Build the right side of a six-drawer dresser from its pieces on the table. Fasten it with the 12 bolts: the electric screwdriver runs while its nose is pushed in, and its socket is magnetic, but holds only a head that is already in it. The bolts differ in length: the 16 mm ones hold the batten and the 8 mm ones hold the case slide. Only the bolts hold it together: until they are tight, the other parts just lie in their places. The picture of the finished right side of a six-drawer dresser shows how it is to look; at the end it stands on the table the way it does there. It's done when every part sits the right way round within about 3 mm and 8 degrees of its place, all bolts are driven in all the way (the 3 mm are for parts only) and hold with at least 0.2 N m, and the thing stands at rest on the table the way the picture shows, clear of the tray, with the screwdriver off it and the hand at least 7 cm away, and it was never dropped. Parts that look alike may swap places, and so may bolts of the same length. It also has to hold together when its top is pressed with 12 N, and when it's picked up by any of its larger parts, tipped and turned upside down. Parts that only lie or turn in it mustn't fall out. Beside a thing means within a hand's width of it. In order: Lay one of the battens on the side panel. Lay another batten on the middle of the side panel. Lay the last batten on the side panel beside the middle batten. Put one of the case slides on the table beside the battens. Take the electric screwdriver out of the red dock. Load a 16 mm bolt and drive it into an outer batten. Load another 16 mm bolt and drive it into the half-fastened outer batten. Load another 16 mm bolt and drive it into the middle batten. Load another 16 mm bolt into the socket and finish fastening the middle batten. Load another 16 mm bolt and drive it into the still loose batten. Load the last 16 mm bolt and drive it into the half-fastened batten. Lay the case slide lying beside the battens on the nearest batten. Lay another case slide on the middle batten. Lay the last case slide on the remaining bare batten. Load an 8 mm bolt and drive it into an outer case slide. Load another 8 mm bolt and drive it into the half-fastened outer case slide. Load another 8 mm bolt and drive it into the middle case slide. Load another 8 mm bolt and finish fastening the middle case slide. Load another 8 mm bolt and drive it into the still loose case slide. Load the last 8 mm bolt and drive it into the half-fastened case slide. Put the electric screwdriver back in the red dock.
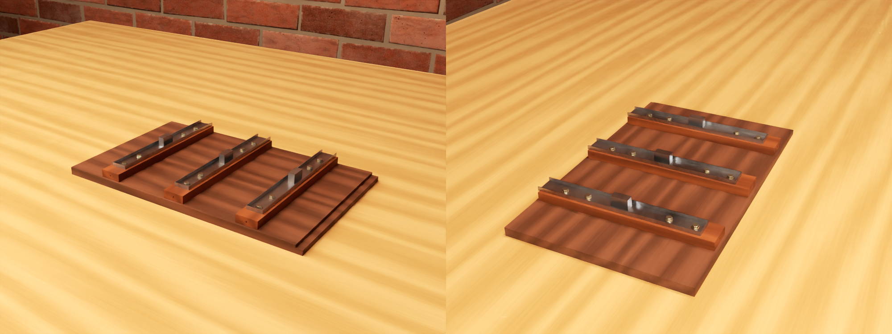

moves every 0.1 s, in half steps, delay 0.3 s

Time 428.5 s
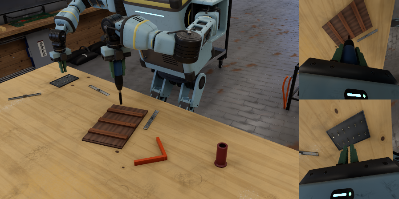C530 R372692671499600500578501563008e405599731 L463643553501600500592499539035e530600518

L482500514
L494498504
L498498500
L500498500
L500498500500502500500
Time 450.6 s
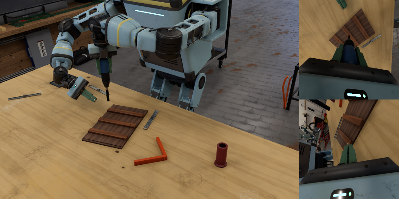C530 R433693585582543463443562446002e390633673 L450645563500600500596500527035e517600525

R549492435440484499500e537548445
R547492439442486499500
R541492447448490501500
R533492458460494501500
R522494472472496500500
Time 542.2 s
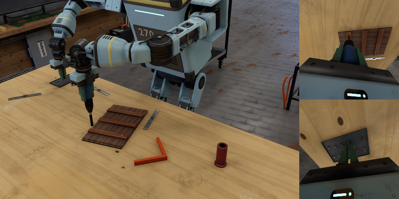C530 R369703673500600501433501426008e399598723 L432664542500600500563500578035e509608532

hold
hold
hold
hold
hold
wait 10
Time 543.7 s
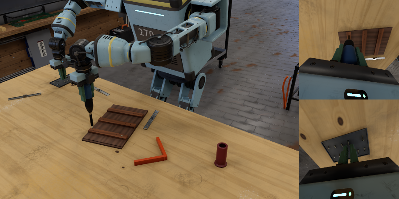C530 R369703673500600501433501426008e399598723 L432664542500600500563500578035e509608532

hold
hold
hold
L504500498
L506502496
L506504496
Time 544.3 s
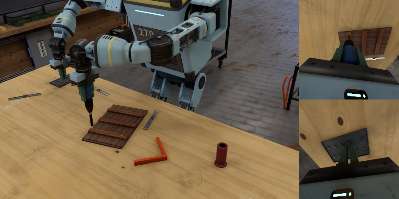C530 R369703673500600501433501426008e399598723 L432664542500600500563500578035e509608532

L504506498
L502506500
L500504500
L500502500
hold
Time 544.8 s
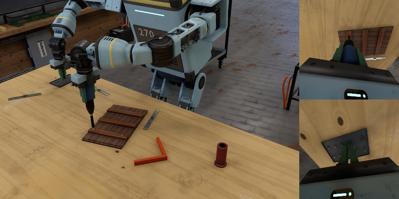C530 R369703673500600501433501426008e399598723 L434666541500600500563500578035e510609531

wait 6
L500498500
L500500500
L500502500
L500502500
L500502500
L500502500
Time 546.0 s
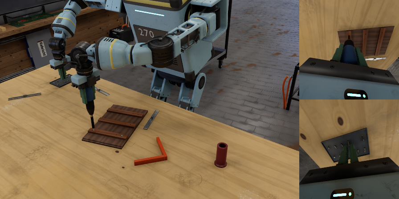C530 R369703673500600501433501426008e399598723 L434667541500600500563500578035e510610532

hold
hold
L500498500
hold
Le502524504
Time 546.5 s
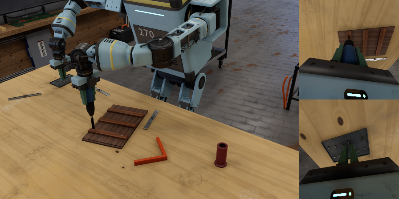C530 R369703673500600501433501426008e399598723 L434668541500600500563500578035e510610532

hold
hold
R500500500
L500500500
L500506502
L500510500
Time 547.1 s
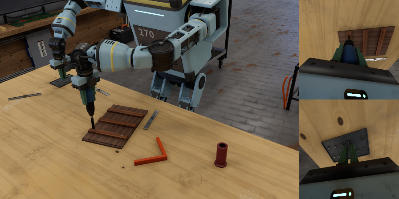C530 R369703673500600501433500426008e399598723 L434668541500600500563500578035e510614532

L500514500
hold
L500510500
hold
hold
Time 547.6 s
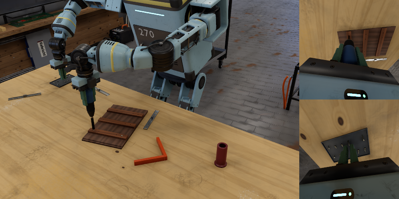C530 R369704673500600501433500426008e398598723 L434669541500600500563500578035e510614533

hold
Le504520504
L500510500
hold
hold
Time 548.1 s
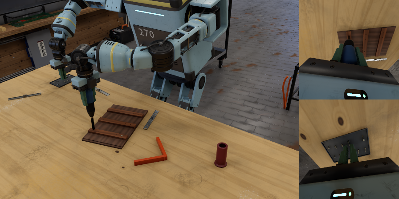C530 R369704673500600501433500426008e398598723 L434669541500600500563500578035e510615533

hold
hold
hold
hold
hold
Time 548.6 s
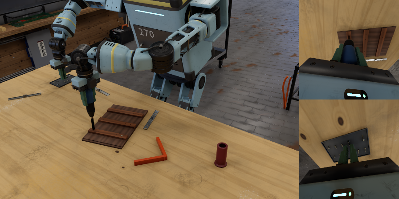C530 R369704673500600501433501426008e398598723 L433669541500600499563500578035e510616533

hold
hold
L500510498
hold
hold
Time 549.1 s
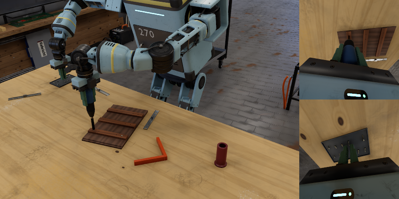C530 R369704673500600501433500426008e398598723 L433670541500600499563500578035e510616533

hold
L500510500
hold
hold
hold
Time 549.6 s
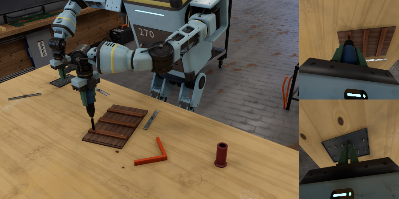C530 R369704673500600501433500426008e398598723 L433670541501600500563500578035e510616534

hold
hold
L500510500
hold
hold
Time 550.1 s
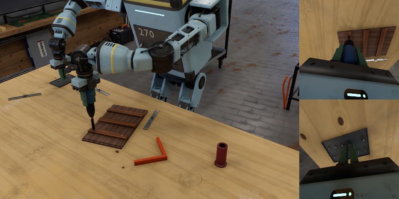C530 R369704673500600501433500426008e398598723 L433670541501600500563500578035e510616534

hold
L500510500
hold
hold
hold
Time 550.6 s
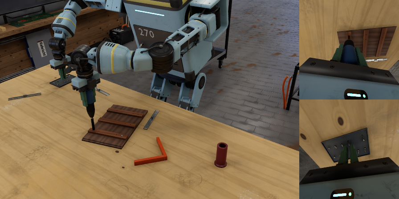C530 R369704673500600501433500426008e398598723 L433670541501600500563500578035e510617534

hold
L500510498
hold
hold
hold
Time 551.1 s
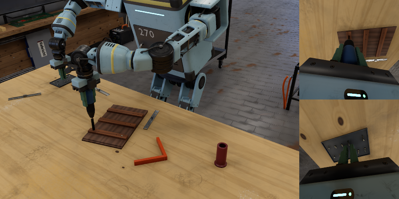C530 R369704673500600501433500426008e398598723 L433670541501600499563500578035e510617534

L500510500
hold
hold
hold
hold
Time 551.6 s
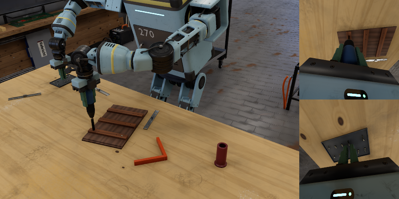C530 R369704673500600501433500426008e398598723 L433670541501600500563500578035e510617534

L500510500
hold
hold
hold
hold
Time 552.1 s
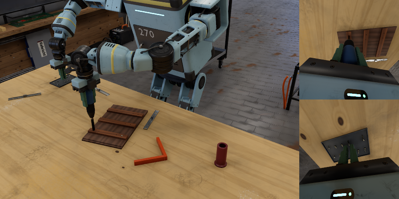C530 R369704673500600501433500426008e398598723 L433671541501600500563500578035e510617534

R500504500500504500500 L500510500
R502506500498506500500
R502508500498506500500
R500508498500506500500
R498508498500506500500
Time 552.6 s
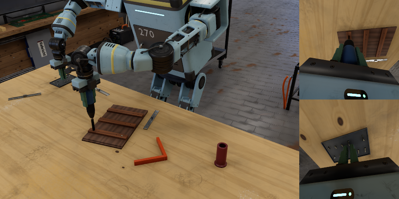C530 R369704673500600500431500427008e398599723 L434671541500600499563500578035e510617534

R498508500
R500508500500502500500
R500508500
R500506500
R500506498
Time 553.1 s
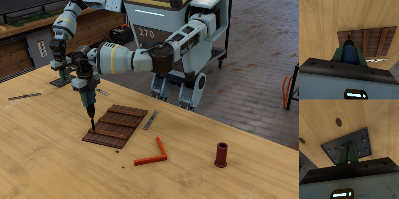C530 R369706673500600500428500431008e398600723 L433671541501600499563500578035e510617534

R498504498
R498504500
R500504500
R500504500
R500504500
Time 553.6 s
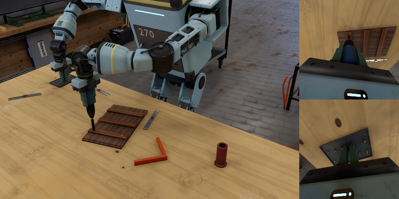C530 R369708673500600500428500431008e398601722 L433671541500600499563500578035e510617534

R500506498
R500506498
R500500500
hold
hold
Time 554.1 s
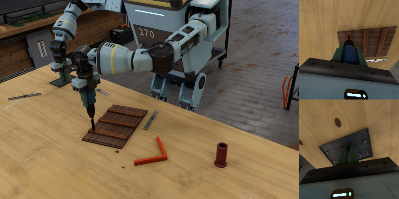C530 R369708673500600500428500431008e398601722 L434671541500600499563500578035e510617534

hold
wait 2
R498500498500500500492
hold
hold
R500502500
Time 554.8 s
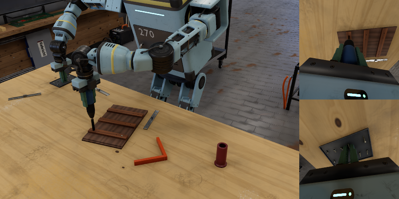C530 R369708673500600500428500431002e398601722 L434671541500600499563500578035e510617534

R500500500
R500494500
R498486500
R498476500
R500474500
hold
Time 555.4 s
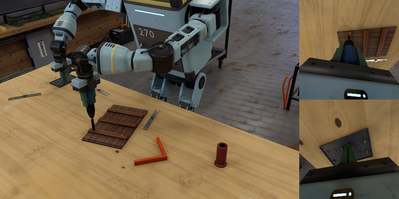C530 R369707673500600500428500431002e398600722 L433671541501600499563500578035e510617534

R500496500
hold
L500510498
hold
hold
L500510500
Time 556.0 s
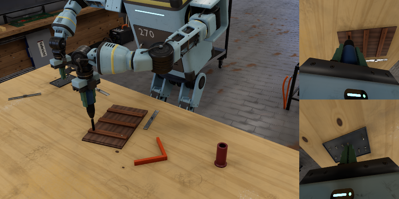C530 R369703673500600500428500431002e399597723 L433671541501600500563500578035e510617534

hold
hold
hold
hold
hold
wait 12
